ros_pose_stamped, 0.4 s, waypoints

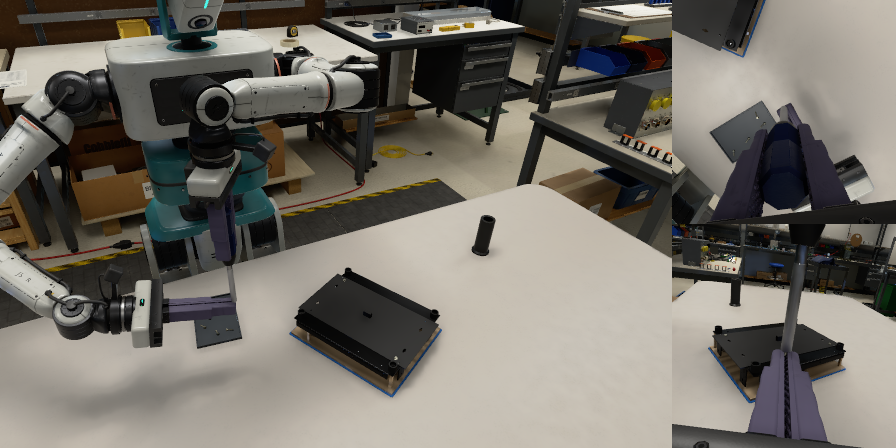R 439 -63 154, 16 98 -15, 99 -16 -1, 2. L 440 -53 294, 0 0 -100, 87 -50 0, 29. Base. Camera 1091 -165 782, -74 37 -57, 43 90 2
right_pose: {position: {x: 0.4386, y: -0.0629, z: 0.1542}, orientation: {x: -0.580, y: -0.489, z: -0.496, w: 0.423}}
right_gripper: {position: 0.0015}
left_pose: {position: {x: 0.4401, y: -0.0525, z: 0.2943}, orientation: {x: 0.866, y: 0.501, z: -0.001, w: 0.002}}
left_gripper: {position: 0.0286}
base: {forward: 0.0000, left: 0.0000, turn_left: 0.000}

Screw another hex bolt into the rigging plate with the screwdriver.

right_pose: {position: {x: 0.4381, y: -0.0632, z: 0.1548}, orientation: {x: -0.577, y: -0.490, z: -0.499, w: 0.422}}
right_gripper: {position: 0.0120}
left_pose: {position: {x: 0.4393, y: -0.0532, z: 0.2966}, orientation: {x: 0.866, y: 0.501, z: -0.001, w: 0.002}}
left_gripper: {position: 0.0000}
base: {forward: 0.0001, left: 0.0001, turn_left: 0.000}
